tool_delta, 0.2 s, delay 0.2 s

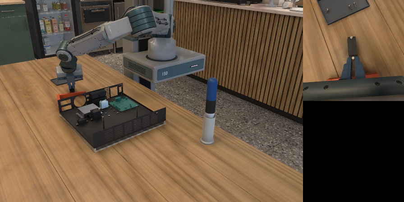R -382 503 1213, -13 88 46, 95 -1 30, 6. Base. Camera 1304, 0 43 90, 100 0 0

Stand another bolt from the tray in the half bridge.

R499500502500500500494 B500500500
